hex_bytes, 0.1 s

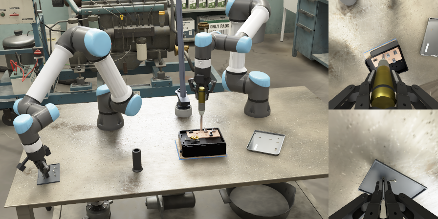R -549 1015 1528, 14 98 14, -70 0 71, 2. L 160 786 1821, -1 100 0, 95 1 -32, 37. Camera 1045, -1 43 90, 100 3 0

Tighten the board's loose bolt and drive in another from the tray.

800800800800800800FFF8087FC804800800800AE2
